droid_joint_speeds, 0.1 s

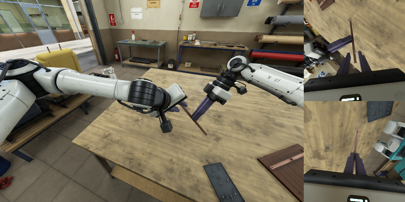R joints 90 30 -85 66 -65 92 133, 520 -121 972, -24 39 -89, -96 3 27, 8. L joints 98 30 -94 120 -131 59 -49, 509 -43 1031, 63 -47 -62, -18 70 -70, 30. Torso joints 351. Base. Camera 154 17 1332, 77 15 -62, 20 -98 0

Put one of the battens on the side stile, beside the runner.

[0.00, 0.07, -0.01, 0.04, -0.04, 0.00, -0.08, 1.00, 0.13, 0.15, 0.09, 0.25, 0.15, 0.11, 0.03, 0.76, -0.001, 0.000, 0.000, 0.00]
